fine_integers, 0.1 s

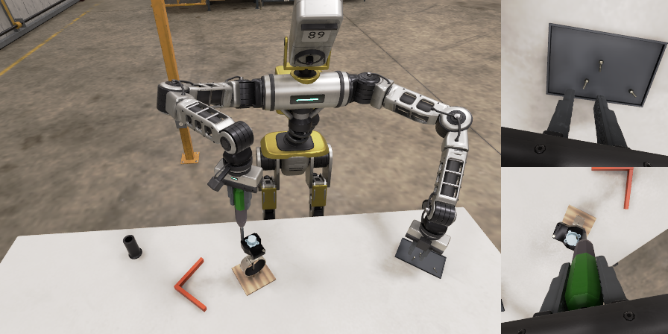R 479 -243 354, 1 -1 -100, -42 -91 1, 31. L 480 340 47, 0 -1 -100, 68 73 -1, 26. Base. Camera 1019 -227 944, -76 2 -65, 5 100 -3
47934,-24322,35444,30599,-6775,162,3052,47974,34048,4725,11485,29202,-111,2579,0,0,0

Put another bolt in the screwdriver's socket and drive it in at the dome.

48007,-24389,35062,30617,-6796,144,87,47995,34043,4711,11481,29200,-120,2579,-1,0,0
